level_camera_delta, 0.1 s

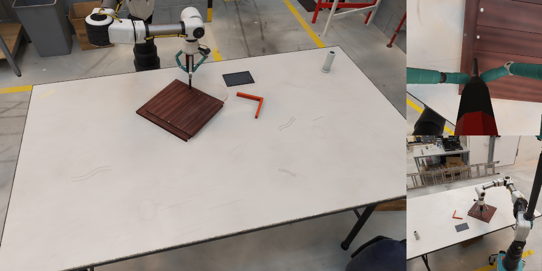R -53 920 1167, -4 100 1, -85 -3 -52, 18, tips 0 -14 166, 14 8 167, -13 8 166. Base. Camera 1783, 1 76 66, 100 -1 0

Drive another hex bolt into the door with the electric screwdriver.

R500505501500500500485t500507496i481494488m519495488 B500500500
